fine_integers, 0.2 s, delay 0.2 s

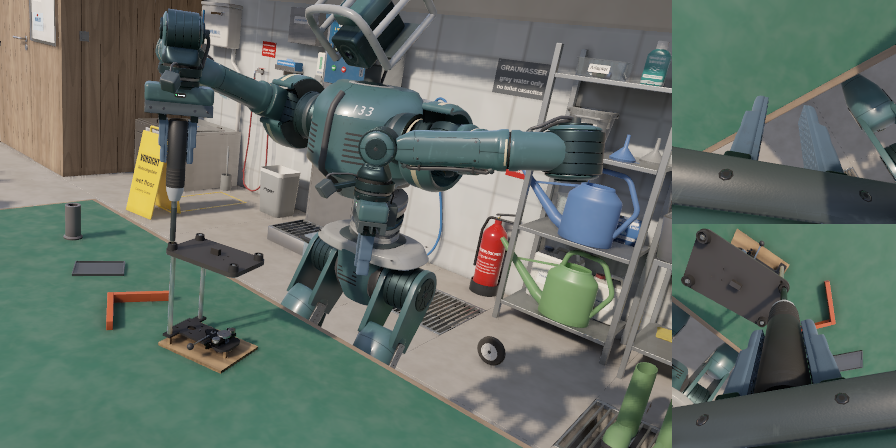R 504 -28 1129, 0 0 -100, 87 -50 0, 32. L 311 262 991, 0 1 -100, -71 -71 -1, 30. Base. Camera 1056 824 1348, -73 -62 -30, -67 73 13
50413,-2843,112852,-27188,-15733,-29,3247,31083,26230,99095,-28960,11996,-28,2999,0,0,0

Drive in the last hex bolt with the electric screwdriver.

50360,-2787,112633,-27196,-15744,-22,0,31072,26234,99097,-28959,11998,-31,2999,-11,19,0
